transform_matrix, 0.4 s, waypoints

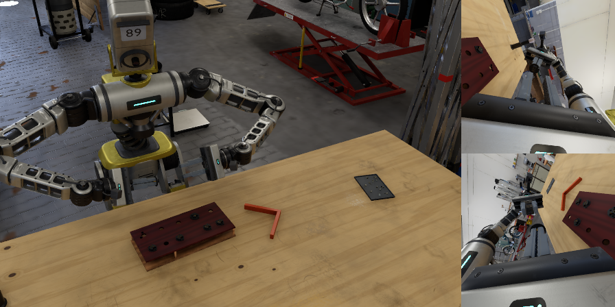R 336 -69 978, -1 99 -16, 59 -13 -80, 2. L 346 39 992, 0 -100 -1, -50 0 87, 23. Base. Camera 1405 -361 1794, -74 39 -55, 47 88 0
right matrix: 0.806 0.591 -0.007 0.336 0.101 -0.125 0.987 -0.069 0.583 -0.797 -0.160 0.978; gripper: 0.002
left matrix: 0.866 -0.500 -0.001 0.346 -0.004 -0.004 -1.000 0.039 0.500 0.866 -0.006 0.992; gripper: 0.023
base: 0.000 0.000 0.000

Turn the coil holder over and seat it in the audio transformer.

right matrix: 0.863 0.505 0.003 0.344 -0.002 -0.003 1.000 -0.016 0.505 -0.863 -0.002 0.993; gripper: 0.000
left matrix: 0.865 -0.501 0.002 0.346 -0.002 -0.007 -1.000 0.039 0.501 0.865 -0.007 0.994
